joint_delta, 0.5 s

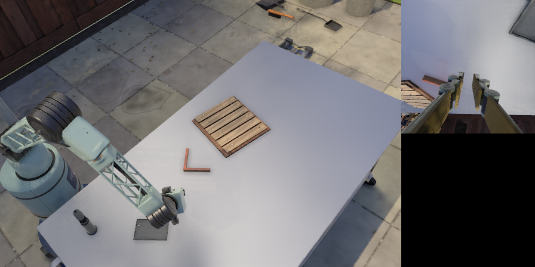R joints 49 47 99 40 62 24, 635 -403 65, 23 60 -76, -97 23 -10, 22. Torso joints 10. Base. Camera 623 -1182 1404, 13 61 -78, 94 -33 -10

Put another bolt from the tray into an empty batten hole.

R624550486502628457500 B500500500
